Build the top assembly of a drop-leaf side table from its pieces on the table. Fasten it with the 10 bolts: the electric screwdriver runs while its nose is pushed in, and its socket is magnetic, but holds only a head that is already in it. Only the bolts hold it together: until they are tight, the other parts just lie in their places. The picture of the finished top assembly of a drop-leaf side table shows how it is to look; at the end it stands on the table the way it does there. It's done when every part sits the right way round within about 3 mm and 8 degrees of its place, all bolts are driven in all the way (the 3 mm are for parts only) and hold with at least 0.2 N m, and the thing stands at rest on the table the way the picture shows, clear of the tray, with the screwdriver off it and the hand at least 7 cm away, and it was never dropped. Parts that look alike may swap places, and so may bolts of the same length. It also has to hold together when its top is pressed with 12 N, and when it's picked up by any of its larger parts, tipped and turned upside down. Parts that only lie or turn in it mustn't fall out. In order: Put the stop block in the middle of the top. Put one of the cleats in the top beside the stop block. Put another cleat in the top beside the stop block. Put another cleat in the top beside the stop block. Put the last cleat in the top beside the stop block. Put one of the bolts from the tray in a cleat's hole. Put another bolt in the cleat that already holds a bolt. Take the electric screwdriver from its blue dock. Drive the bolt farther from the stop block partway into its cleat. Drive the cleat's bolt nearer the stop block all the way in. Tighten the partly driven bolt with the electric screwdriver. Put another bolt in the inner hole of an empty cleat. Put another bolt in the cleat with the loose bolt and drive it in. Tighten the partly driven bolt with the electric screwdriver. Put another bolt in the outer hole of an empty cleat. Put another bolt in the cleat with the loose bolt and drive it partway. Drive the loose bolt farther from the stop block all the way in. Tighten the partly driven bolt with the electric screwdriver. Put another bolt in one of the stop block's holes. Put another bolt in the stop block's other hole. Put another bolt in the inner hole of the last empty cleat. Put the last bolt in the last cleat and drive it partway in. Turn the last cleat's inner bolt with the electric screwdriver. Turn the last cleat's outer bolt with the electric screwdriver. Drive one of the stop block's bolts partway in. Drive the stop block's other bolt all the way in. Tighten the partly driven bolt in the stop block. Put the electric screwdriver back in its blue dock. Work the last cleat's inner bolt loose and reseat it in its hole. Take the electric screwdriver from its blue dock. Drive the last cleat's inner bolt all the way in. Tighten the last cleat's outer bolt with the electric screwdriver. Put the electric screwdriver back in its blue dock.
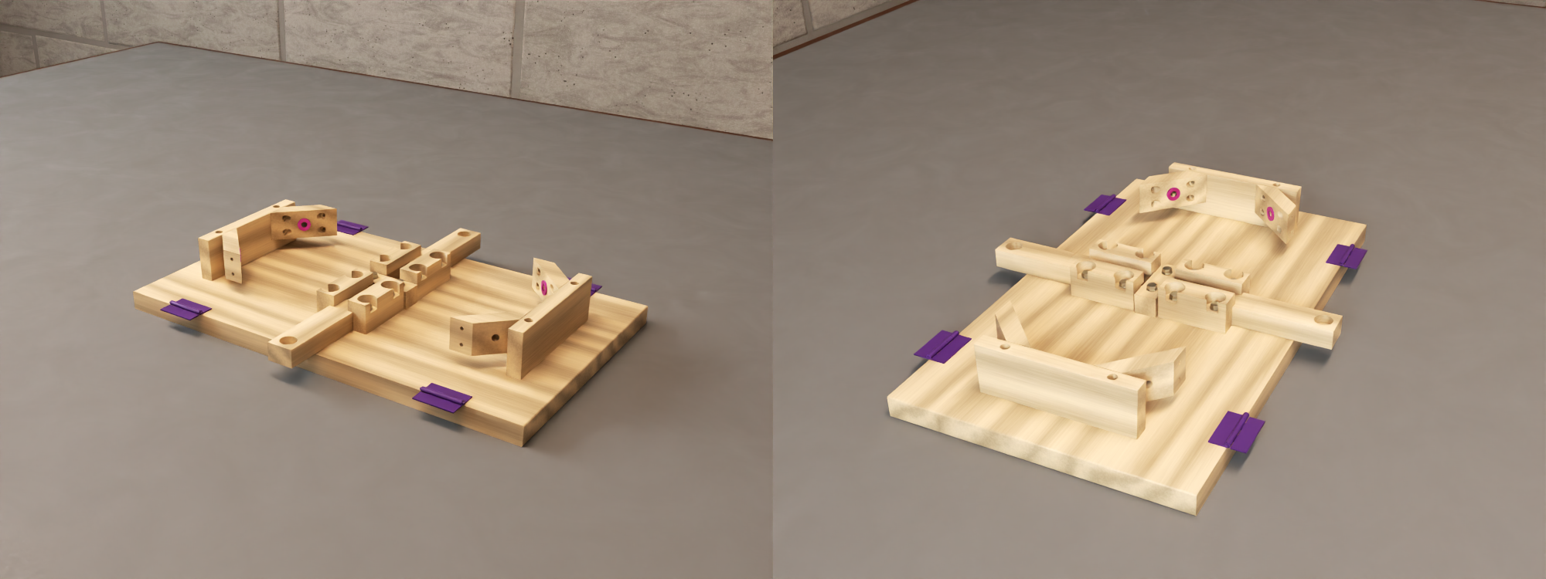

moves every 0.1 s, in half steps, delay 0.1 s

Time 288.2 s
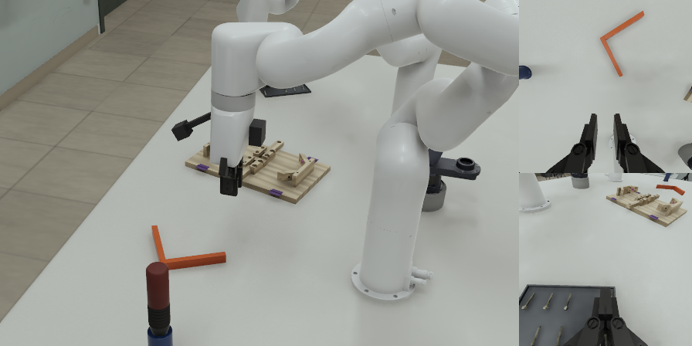C531 R516715745524554420405495468000e567626736 L493670524500600500525500597022e599589517

hold
hold
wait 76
R500496500
R500490500
R500478500
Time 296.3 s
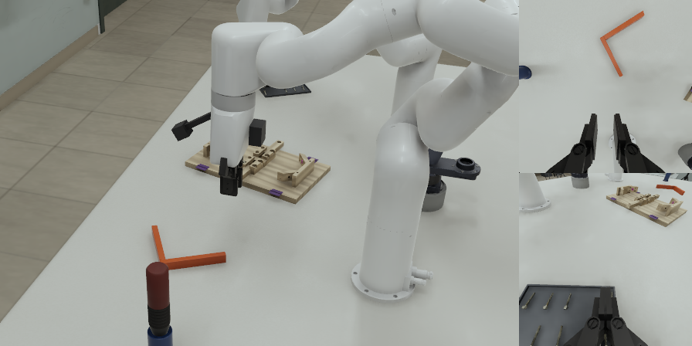C531 R516714745524554420405495468000e567625736 L493670524500600500525500597022e599589517

R500466500
R497464509500498500500
R494470521500494500514
R490484535497490499511
R485496545498488501500
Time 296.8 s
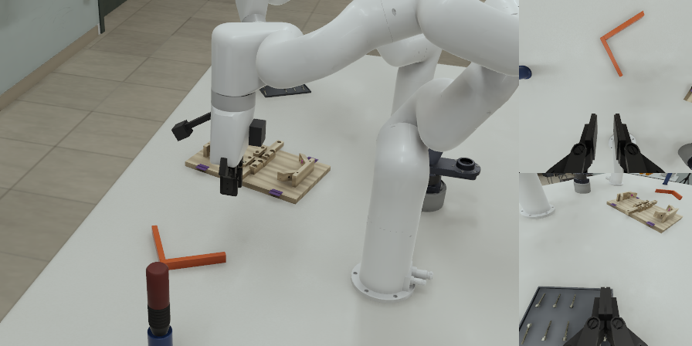C531 R516707748526554420406494465000e567627736 L493670524500600500525500597022e599589517

R487512540498490501500
R494524527497494499500
R497530511499496498500
R497532503
R497522499
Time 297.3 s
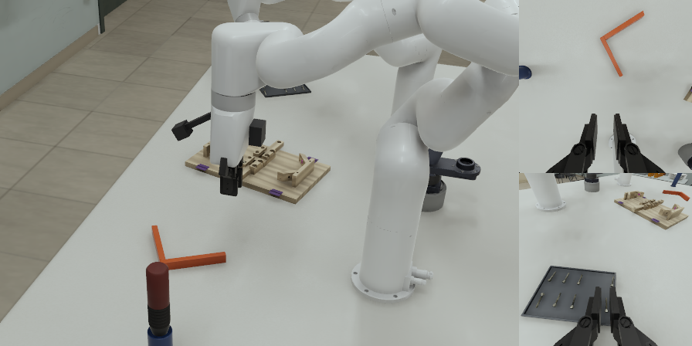C531 R513711755531554422409494460011e563641739 L493670524500600500525500597022e599589517

R500516500
R500506500
hold
hold
hold
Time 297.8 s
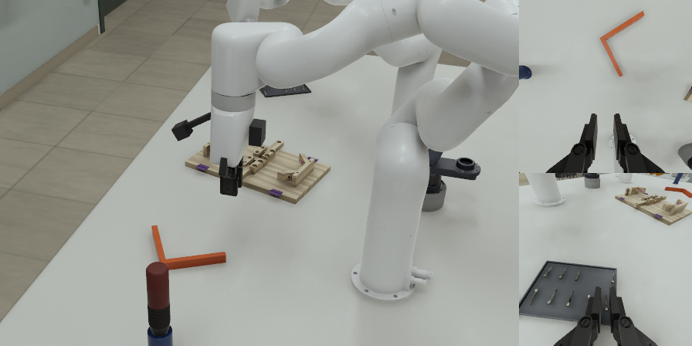C531 R513714755531554422409494460011e563642739 L493670524500600500525500597022e599589517

hold
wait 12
R500502500
hold
R500508500
R499512503
